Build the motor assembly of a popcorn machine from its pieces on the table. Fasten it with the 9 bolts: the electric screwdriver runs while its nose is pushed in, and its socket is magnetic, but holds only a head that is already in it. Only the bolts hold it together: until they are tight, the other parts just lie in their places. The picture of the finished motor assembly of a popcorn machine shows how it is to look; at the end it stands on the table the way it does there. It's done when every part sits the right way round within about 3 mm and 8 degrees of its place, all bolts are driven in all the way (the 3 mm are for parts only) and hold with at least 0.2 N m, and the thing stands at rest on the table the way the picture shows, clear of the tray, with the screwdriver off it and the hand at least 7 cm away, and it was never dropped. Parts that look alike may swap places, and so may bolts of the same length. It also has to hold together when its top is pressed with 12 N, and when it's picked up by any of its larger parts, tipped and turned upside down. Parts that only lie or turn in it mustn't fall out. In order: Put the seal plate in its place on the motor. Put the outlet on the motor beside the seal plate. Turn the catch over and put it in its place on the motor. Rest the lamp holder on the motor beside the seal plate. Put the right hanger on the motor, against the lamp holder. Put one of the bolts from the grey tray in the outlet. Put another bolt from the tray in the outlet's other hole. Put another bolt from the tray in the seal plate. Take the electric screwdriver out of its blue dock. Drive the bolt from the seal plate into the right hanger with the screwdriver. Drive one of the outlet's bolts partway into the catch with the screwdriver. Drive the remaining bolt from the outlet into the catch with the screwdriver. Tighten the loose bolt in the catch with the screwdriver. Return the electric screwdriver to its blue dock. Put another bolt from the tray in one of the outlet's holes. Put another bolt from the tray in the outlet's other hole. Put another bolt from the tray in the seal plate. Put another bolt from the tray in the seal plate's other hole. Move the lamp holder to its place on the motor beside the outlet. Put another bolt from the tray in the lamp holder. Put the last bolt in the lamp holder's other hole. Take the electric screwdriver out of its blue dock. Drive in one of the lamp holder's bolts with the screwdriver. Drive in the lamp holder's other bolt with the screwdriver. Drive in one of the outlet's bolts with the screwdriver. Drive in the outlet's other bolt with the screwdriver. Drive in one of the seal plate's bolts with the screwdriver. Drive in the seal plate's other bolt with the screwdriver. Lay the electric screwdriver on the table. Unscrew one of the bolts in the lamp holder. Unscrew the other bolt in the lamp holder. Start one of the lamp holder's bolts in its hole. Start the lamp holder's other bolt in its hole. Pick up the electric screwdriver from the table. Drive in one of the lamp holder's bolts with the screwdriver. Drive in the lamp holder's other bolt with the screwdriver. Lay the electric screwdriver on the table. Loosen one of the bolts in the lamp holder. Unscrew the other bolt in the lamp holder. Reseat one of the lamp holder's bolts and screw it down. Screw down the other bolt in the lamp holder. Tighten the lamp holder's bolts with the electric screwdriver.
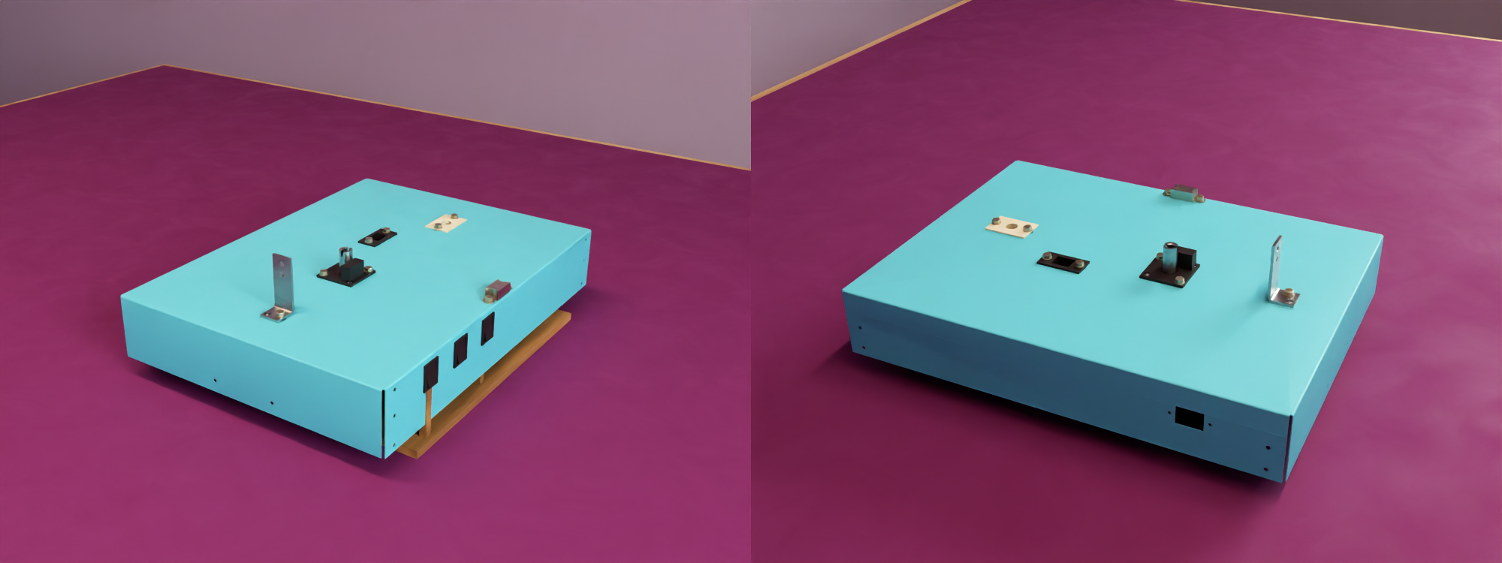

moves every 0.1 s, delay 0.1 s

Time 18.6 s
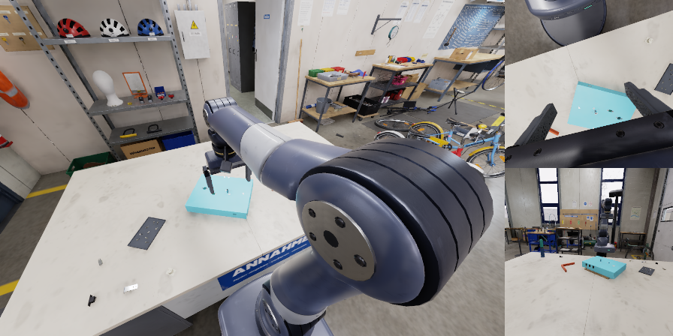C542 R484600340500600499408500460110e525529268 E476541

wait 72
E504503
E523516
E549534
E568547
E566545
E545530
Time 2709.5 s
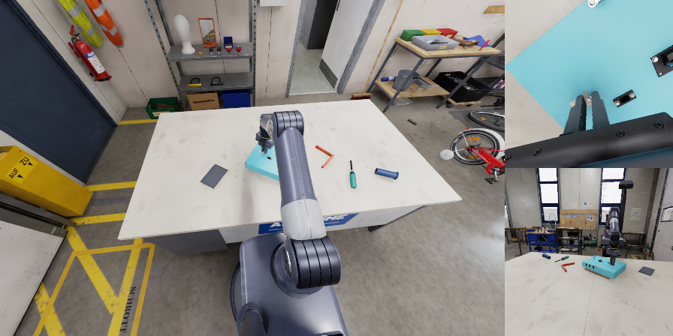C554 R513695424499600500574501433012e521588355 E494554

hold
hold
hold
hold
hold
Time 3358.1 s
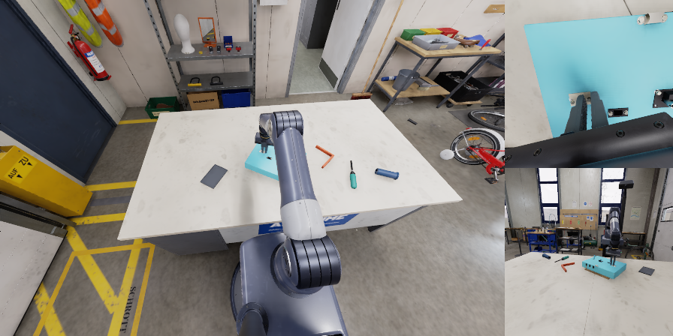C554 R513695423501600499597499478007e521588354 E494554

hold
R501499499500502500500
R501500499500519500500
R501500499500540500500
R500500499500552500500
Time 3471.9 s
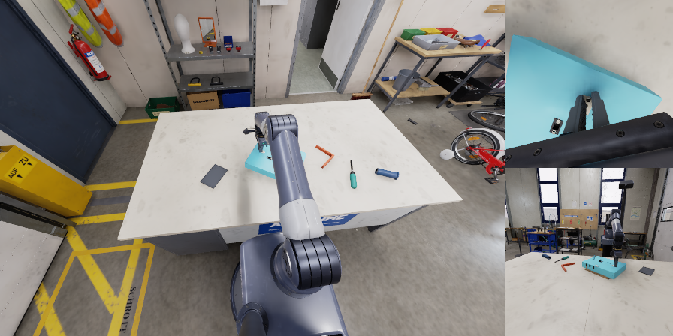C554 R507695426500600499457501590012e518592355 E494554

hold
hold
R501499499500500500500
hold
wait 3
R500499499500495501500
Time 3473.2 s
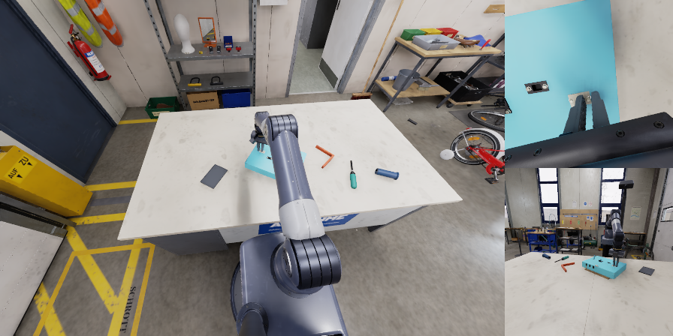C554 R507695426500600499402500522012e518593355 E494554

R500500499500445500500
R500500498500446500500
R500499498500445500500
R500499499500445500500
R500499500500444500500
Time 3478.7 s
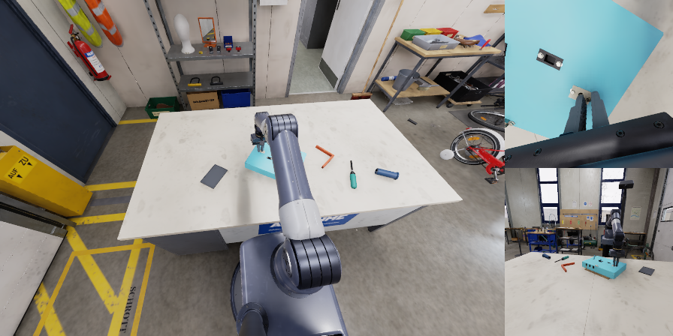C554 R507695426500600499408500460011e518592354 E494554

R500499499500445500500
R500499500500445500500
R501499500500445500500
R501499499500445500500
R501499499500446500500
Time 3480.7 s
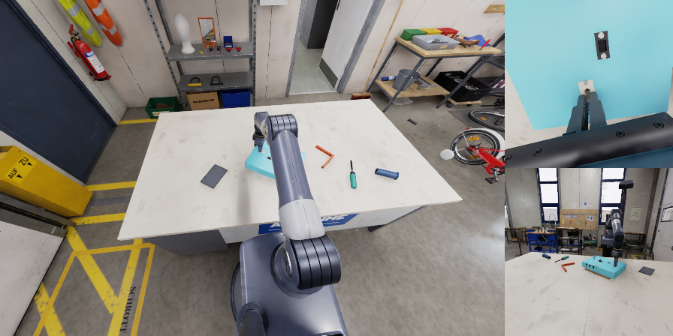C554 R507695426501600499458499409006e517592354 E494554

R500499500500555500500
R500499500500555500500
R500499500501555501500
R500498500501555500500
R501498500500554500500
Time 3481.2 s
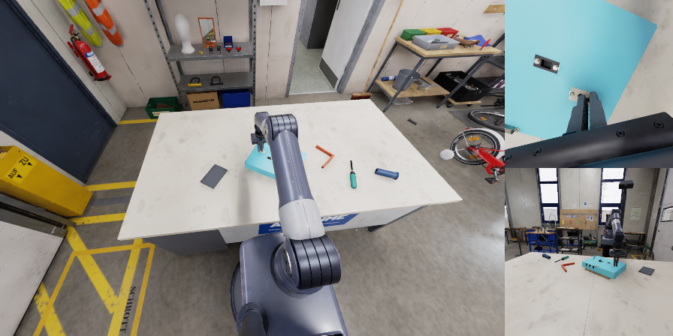C554 R507695426500600499400500501006e517592355 E494554

R501498500500555500500
R501498500500556500500
R501498500501555500500
R501498500501554500500
R501498500500554500500
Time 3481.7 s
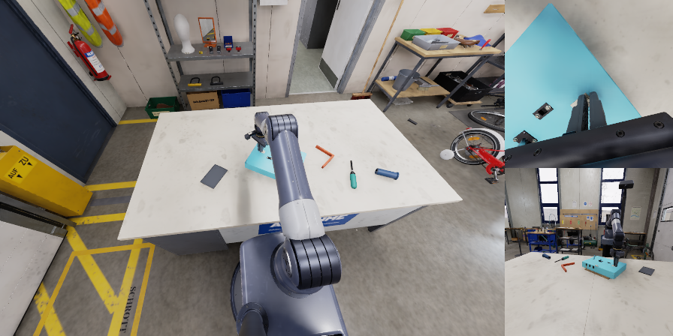C554 R507695426500600499451501587006e518592354 E494554

R501498500500555500500
R500498500500555500500
R500498500501555500500
R501499499501550500500
R501499499500530501500
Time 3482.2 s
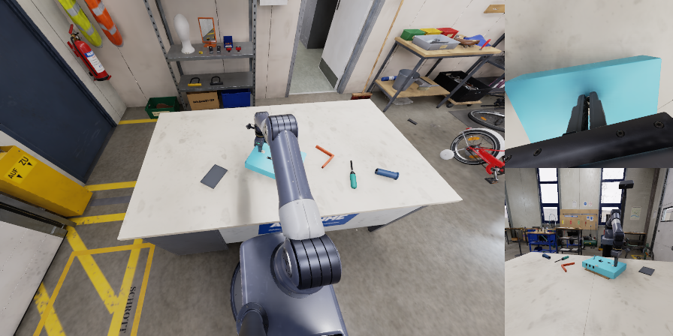C554 R507695426500600500547500588006e518592354 E494554

hold
R501499499500501500500
hold
hold
hold
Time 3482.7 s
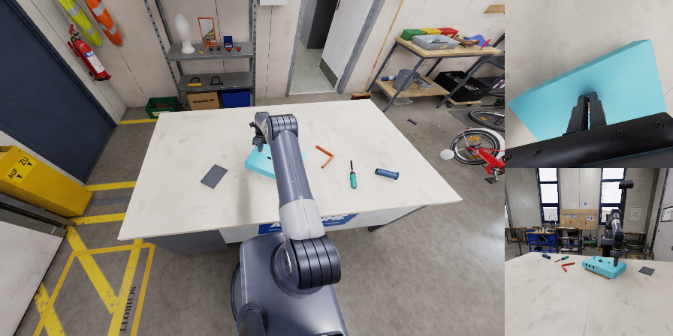C554 R507695426500600500555501584006e518592354 E494554

R500499499500500500514
R500499499500500500505
R501499499500499500500
R501499499500483500500
R501499499500461500500
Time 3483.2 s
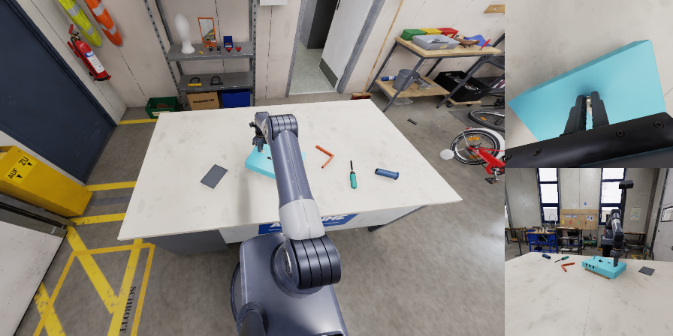C554 R507695426500600499552501586011e518592354 E494554

R500499499500449500500
R500499499500446500500
R500499499500445500500
R500499499500446500500
R500499499500446500500
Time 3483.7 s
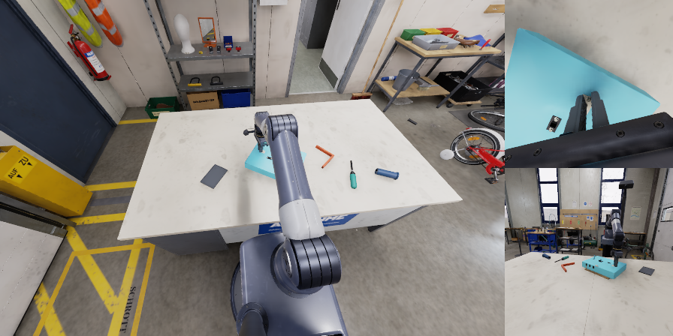C554 R507695426500600499458501591011e518592354 E494554

R501499499500445500500
R501499499500445500500
R501499499500446500500
R501499499500446500500
R501499499500445500500
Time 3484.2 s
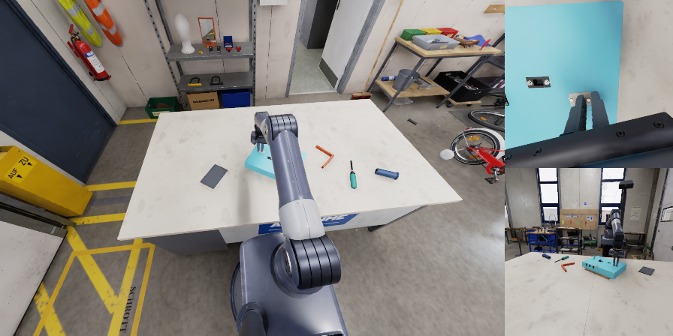C554 R507695426500600499400500510011e517592354 E494554

R501499499500445500500
R501499500500446500500
R501499500500445500500
R501500499500446500500
R500499499500446500500
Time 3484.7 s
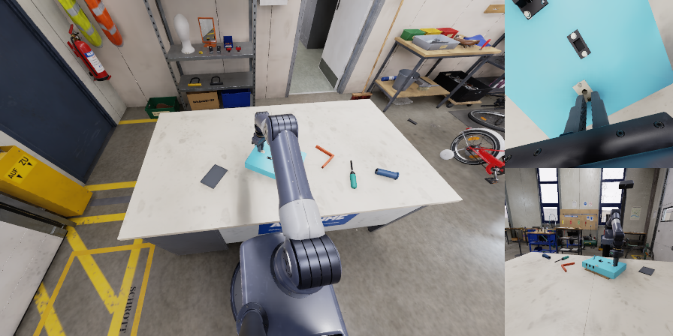C554 R507695426500600499442499418011e518592354 E494554

R500499499500446500500
R500499499500446500500
R501499499500445500500
R501499499500461500500
R500499499500484500500
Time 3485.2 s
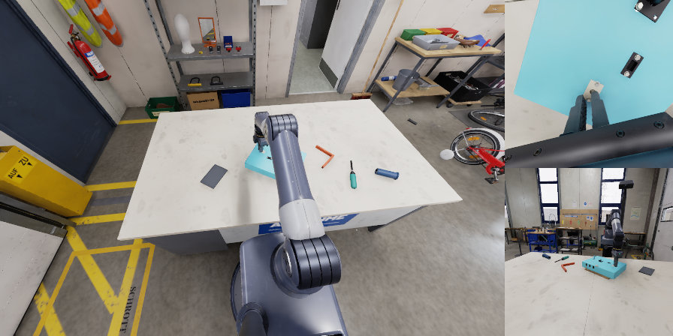C554 R507695426500600499542499409011e518592354 E494554

hold
R500499500500500500489
hold
R501500499
hold
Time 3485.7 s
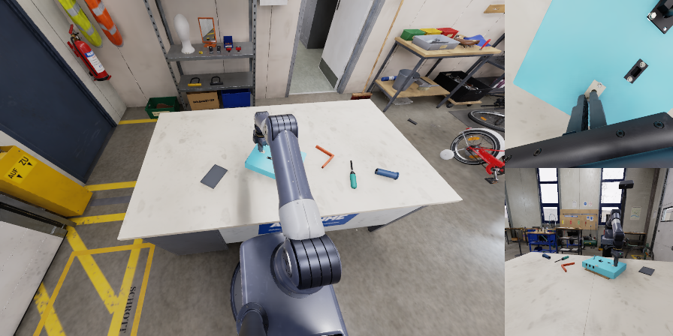C554 R507695426500600499545499410006e518592355 E494554

R501500499500501500500
R501500499500517500500
R501500499500539500500
R501500499500551500500
R501500499500554500500
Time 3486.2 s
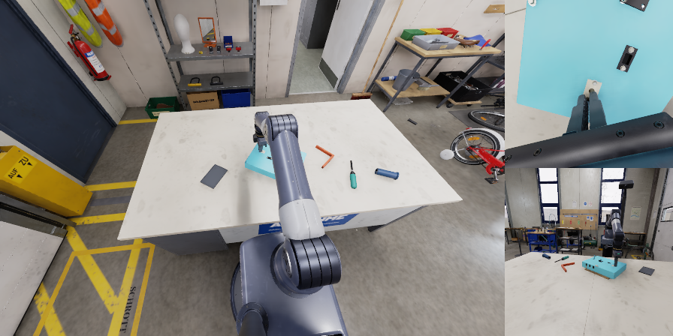C554 R507695426500600499497499400006e518592355 E494554

R501500499500555500500
R501500499500554500500
R500500499500555500500
R500500499500554500500
R500500499500554500500
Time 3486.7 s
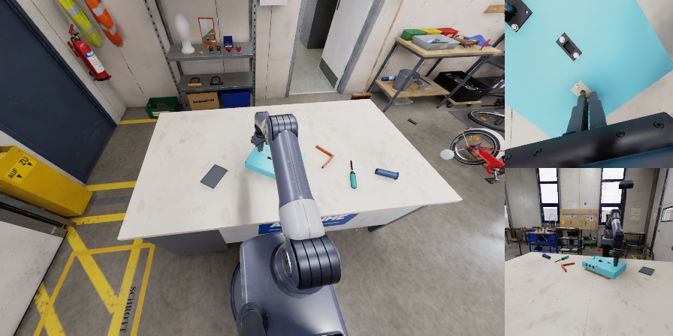C554 R507695426500600499417499444006e518592355 E494554

R500500499500555500500
R501500499500555500500
R501500499500554500500
R501500499500554500500
R501500499500555500500
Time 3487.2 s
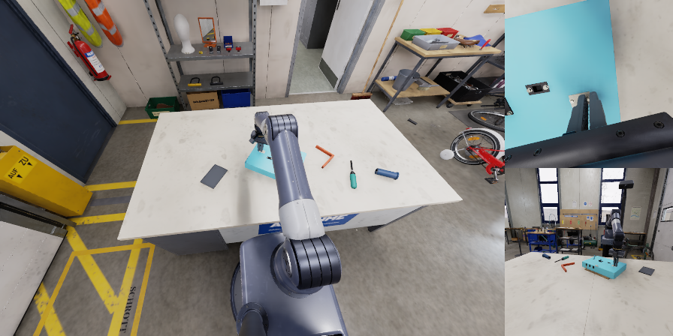C554 R507695426500600499415500552006e518592355 E494554

R500500499500555500500
R500499499500555500500
R500499499500554500500
R500499499501554500500
R500499499501555500500
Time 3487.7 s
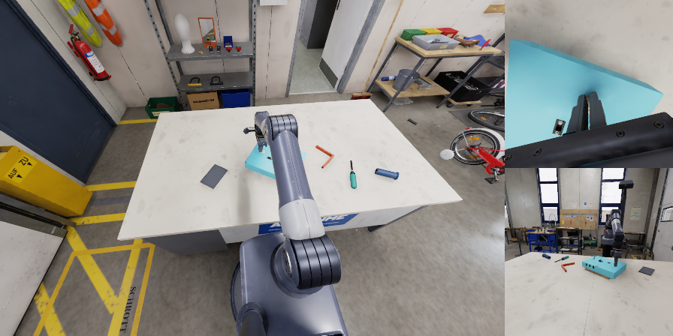C554 R507695426500600499492501600006e518592355 E494554

R500499499500554500515
R500498499500539501506
R500498499500516500500
R501499500500503500500
hold
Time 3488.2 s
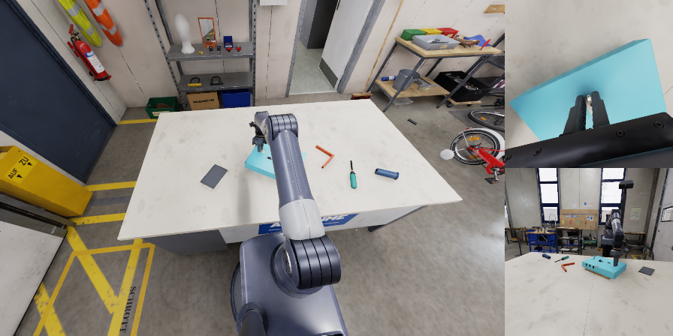C554 R507695426500600499555501583012e518592354 E494554

R500499499500483500500
R500499499500460500500
R500499499500448500500
R501500499500445500500
R501500499500445500500
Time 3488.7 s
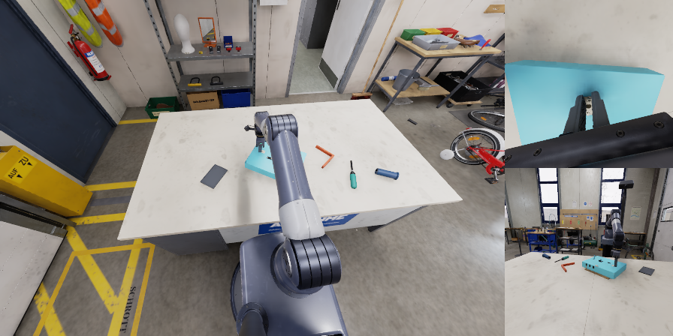C554 R507695426500600499488501599012e517592354 E494554

R501499499500445501500
R500499499500446501500
R500499500500446500500
R500499500500446500500
R501499499500445500500
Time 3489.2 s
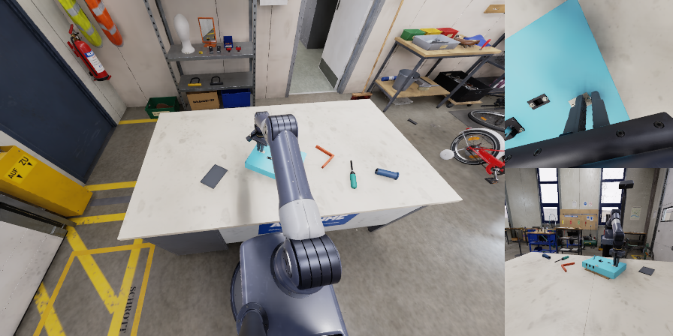C554 R507695426500600499408500539012e517593355 E494554

R501499498500445500500
R501499499500445500500
R501499500500445500500
R501499500500445500500
R500499499500446500500
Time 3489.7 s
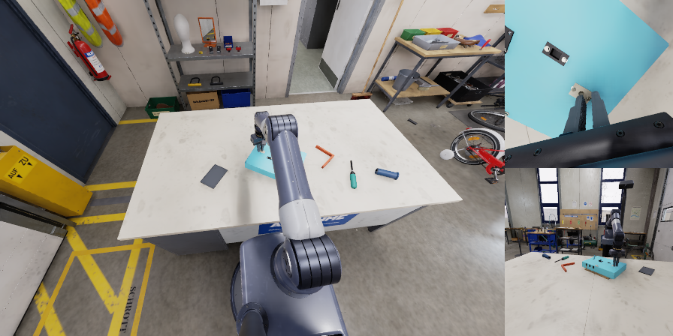C554 R507695426500600499420499440012e518592355 E494554

R500499499500446500500
R500499499500446500500
R501499499500445500500
R501499499500445500500
R501499499500447500500
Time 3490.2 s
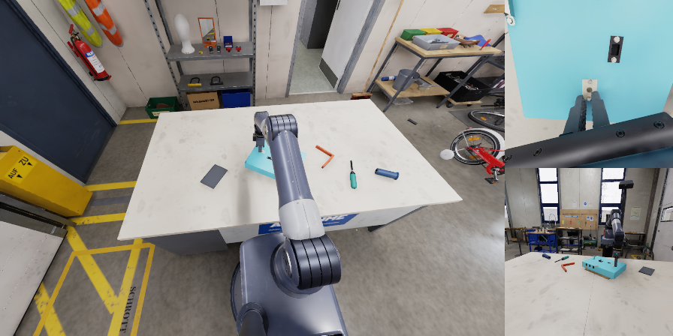C554 R507695426500600499512499401012e517592354 E494554

R500500499500463500500
R500500499500484500500
hold
R501499500500500501488
hold
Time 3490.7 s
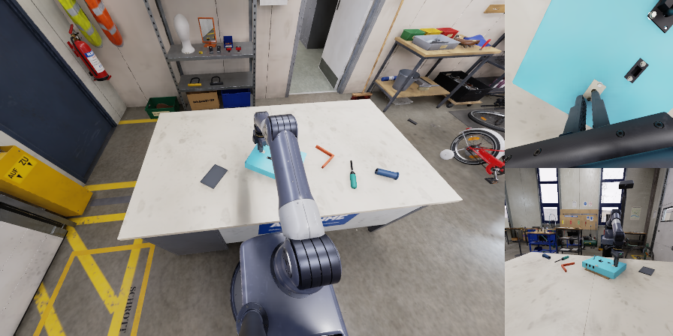C554 R507695426500600499545499410012e517592354 E494554

R501499499
hold
R500499500501501500500
R500499499501517499500
R500499499500539500500
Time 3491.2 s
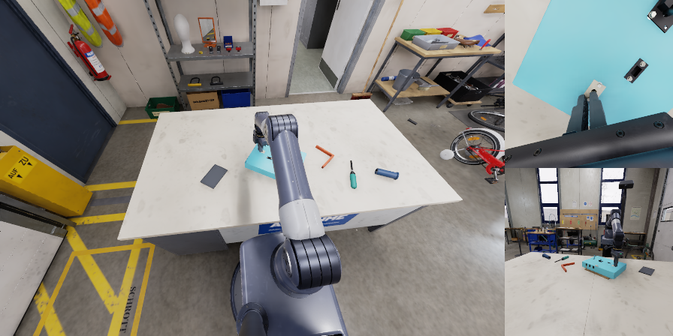C554 R507695426500600499534499406006e517592354 E494554

R500499499500551500500
R500499499500554500500
R500499499500554500500
R500499499500555501500
R501499499500555501500
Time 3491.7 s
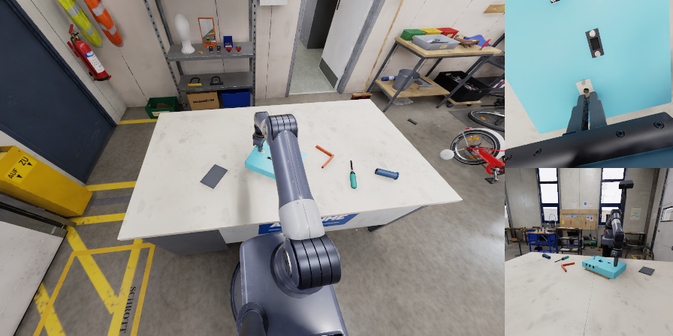C554 R511693424500600499439500421006e521590352 E494554

R501499499500555500500
R501499499500555500500
R501499499500555500500
R501499499500554500500
R501499499500554500500
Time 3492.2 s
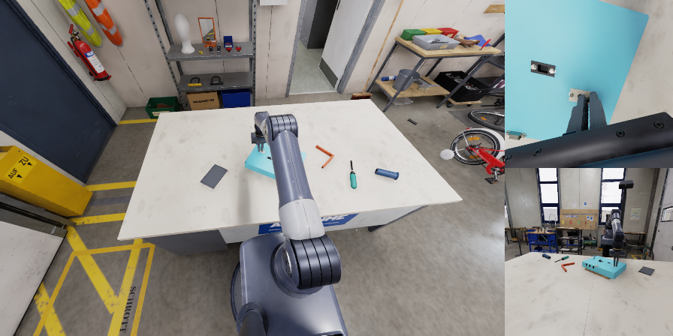C554 R507695426500600499401500514006e518592354 E494554

R500499499500538501500
R500499499500517501500
R500499499500503500500
hold
hold
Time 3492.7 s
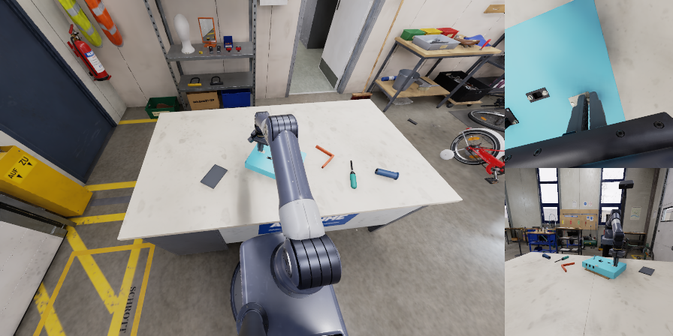C554 R507695426500600499411500546006e518593355 E494554

hold
hold
R500499499500509500500
R500499498500530500500
R500499498500547500500
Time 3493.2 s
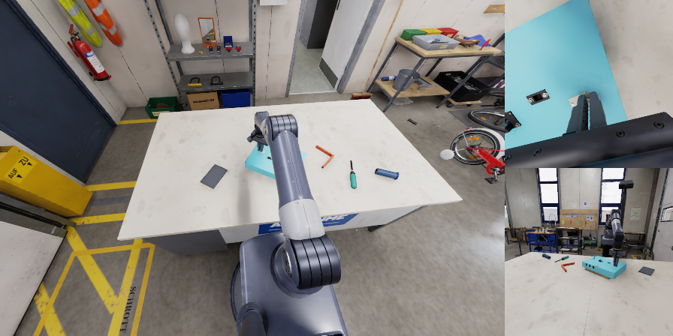C554 R507695426500600499423501564006e518592355 E494554

R500499499500553501500
R499499499500555501500
R499499499500554500500
R499498499500555500500
R499498499501555500500
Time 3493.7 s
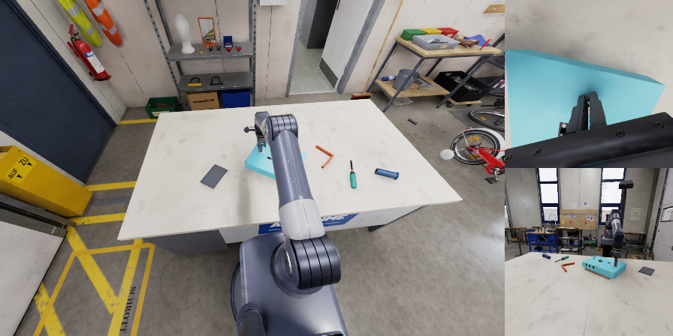C554 R507695426500600499516501599006e517592355 E494554

R499498499501545500515
R499498500500524501505
R499498500500507501500
R501499499
R501499499500491500500
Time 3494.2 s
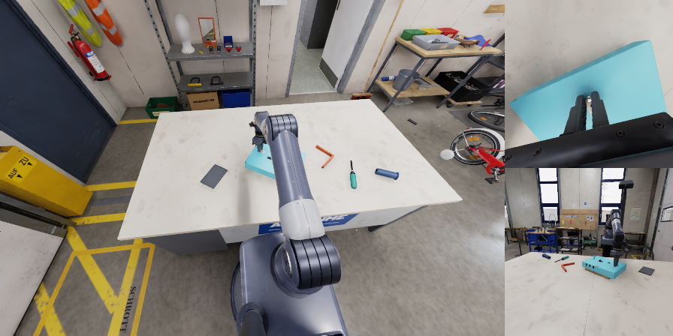C554 R507695426500600499555501583011e518592354 E494554

R501499499500470500500
R501500499500452500500
R501499499500446500500
R501499499500445500500
R501499499500446500500
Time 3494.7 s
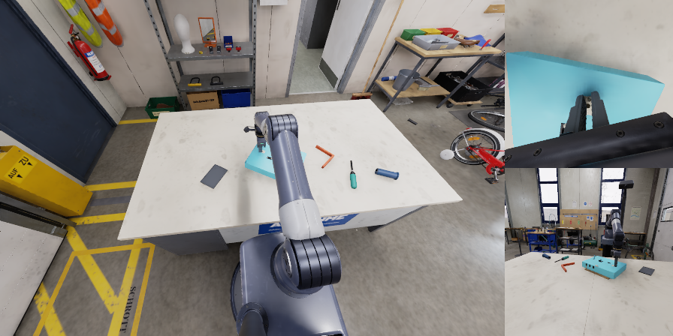C554 R507695426500600499476501597011e518592354 E494554

R501500499500444500500
R501499499500445500500
R500499499500446500500
R500499500500446501500
R500500500500444500500
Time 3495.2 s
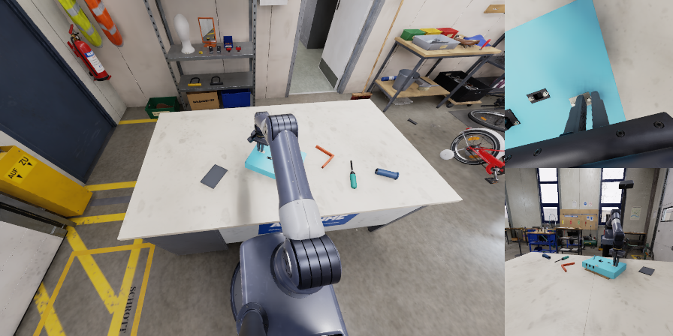C554 R507695426500600499404500527011e518592354 E494554

R500500499500445500500
R500499499500445500500
R501499499500445500500
R501499499500446500500
R501499499500445500500
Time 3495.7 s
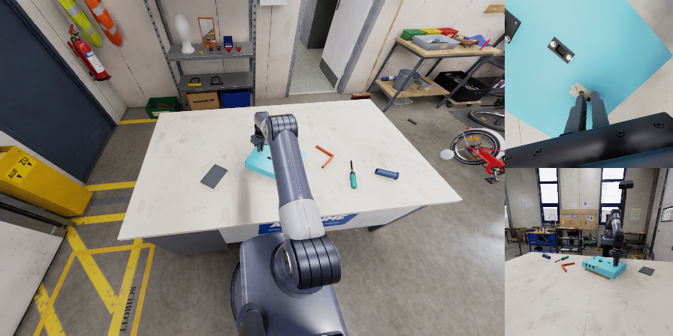C554 R507695426500600499421499439011e517592354 E494554

R501499500500445500500
R501499500500446500500
R501499499500446500500
R501499499500445500500
R500499499500454500500
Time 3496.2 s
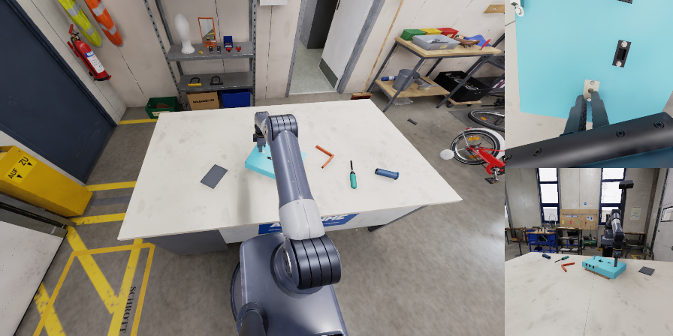C554 R507695426500600499524499403011e518592355 E494554

R500499499500476500500
R500499499500493500500
hold
R501500499501500500489
hold
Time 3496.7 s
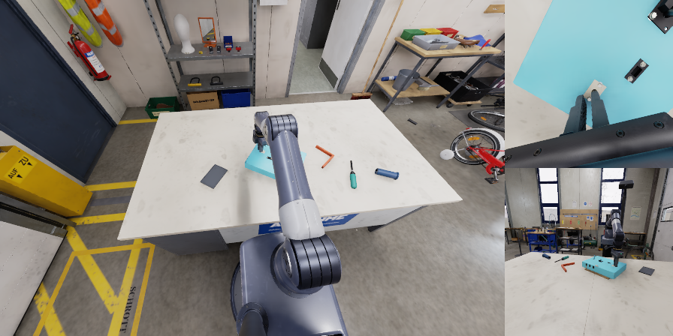C554 R507695426500600499545499411007e517592354 E494554

hold
hold
R500499499500509500500
R500499499500530500500
R501499499500547500500
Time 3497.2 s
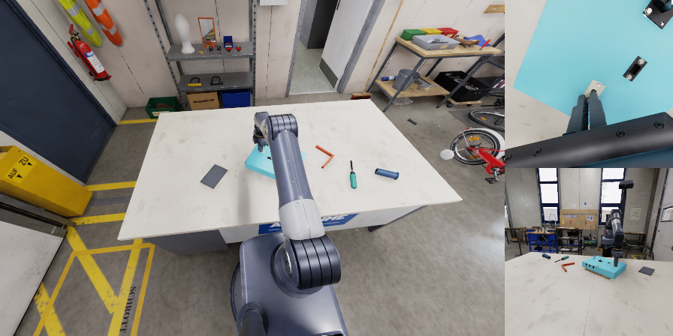C554 R507695426500600499525499403006e517592354 E494554

R501499499500554501500
R501499499500556501500
R501499499500555500500
R501499499500555500500
R501499499500554500500
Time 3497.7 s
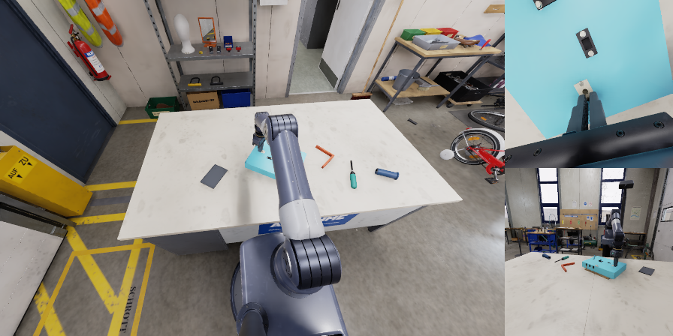C554 R511694424500600500430500429006e521590352 E494554

R501499499500555500500
R500499499500555500500
R500499499500554500500
R500499499500555500500
R501499498500555501500
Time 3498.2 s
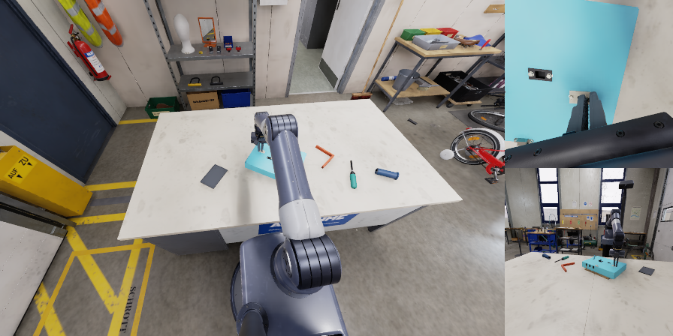C554 R507695426500600499401500515006e517592354 E494554

R501499498500555501500
R500499498500554500500
R500499499500555500500
R500499499500555500500
R500499499500555501500
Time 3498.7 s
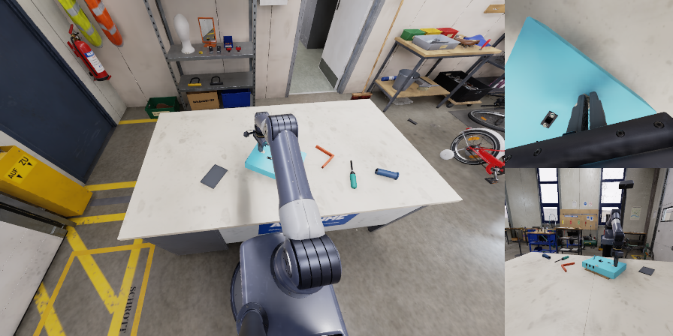C554 R511694424500600500473500596006e521590352 E494554

R500498499500555501500
R500498499500555500500
R500498499500546500514
R500498500500524500506
hold
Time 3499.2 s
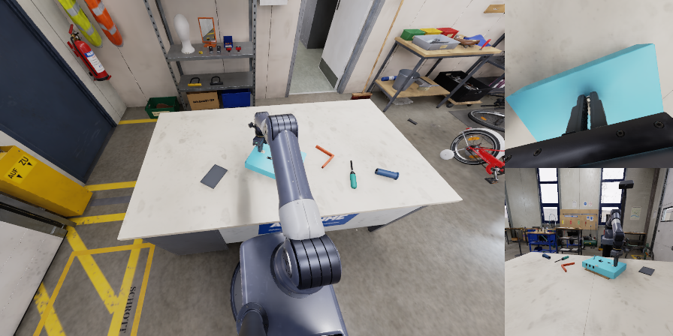C554 R510693424500600500553500585012e521590352 E494554

hold
R501500498500491501500
R501500498500470501500
R500500499500453500500
R500500500500446500500
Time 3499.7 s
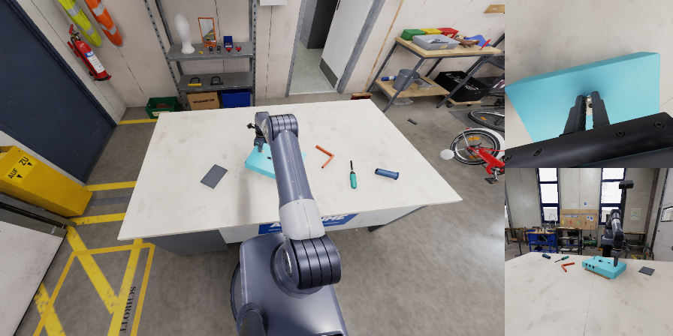C554 R507695426500600499518501598012e518592354 E494554

R500500499500445500500
R501499498500446500500
R500499498500445500500
R500499500500446500500
R500499500500445500500
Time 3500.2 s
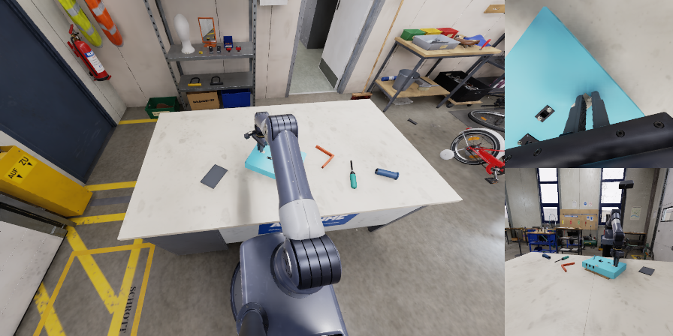C554 R507695426500600499424500564012e517592355 E494554

R500498499500445500500
R501498499500445500500
R501499499500445500500
R501500499500446500500
R500499499500445500500
